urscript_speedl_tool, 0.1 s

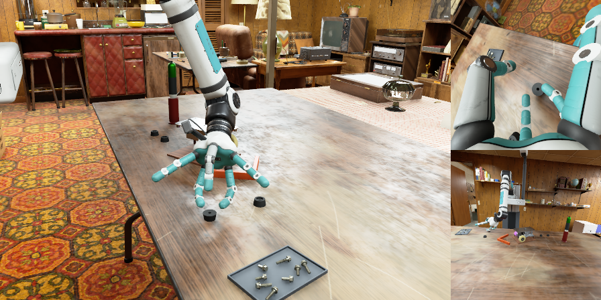R -30 375 744, -10 59 -80, 7 81 58, 65, tips 0 -41 146, 113 -37 129, 24 32 147, -24 33 147, -113 -37 129. Base. Camera 437, 0 35 94, 100 0 0

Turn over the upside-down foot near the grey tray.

speedl(in_tool([0.002, 0.033, 0.030, 0.00, 0.00, 0.00]), a=5)
rq_move(150)
set_thumb([0.000, 0.000, 0.000])
set_index([0.000, 0.000, 0.000])
set_middle([0.000, 0.000, 0.000])
set_ring([0.000, 0.000, 0.000])
set_little([0.000, 0.000, 0.000])
set_base([0.000, 0.000, 0.00])
